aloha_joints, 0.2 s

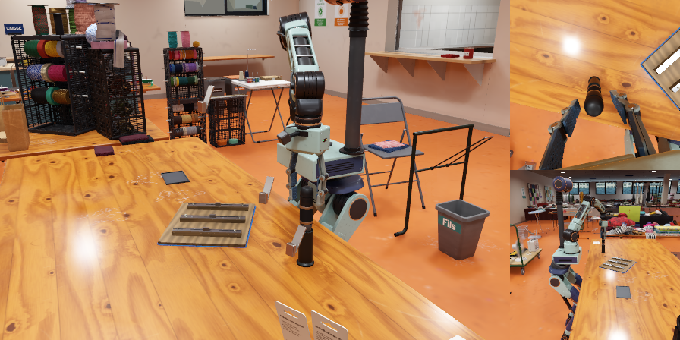R joints -46 34 19 83 -12 65 37, 314 476 197, 0 0 -100, 50 -87 0, 66. Torso joints 305. Base. Camera 881 1400 620, -39 -86 -31, -91 42 -2
[-0.811, 0.602, 0.328, 1.450, -0.202, 1.127, 0.652, 0.48, 0.305, 0.000, 0.000, 0.000]

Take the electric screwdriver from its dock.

[-0.815, 0.622, 0.322, 1.480, -0.210, 1.075, 0.660, 0.48, 0.305, 0.000, 0.000, 0.000]
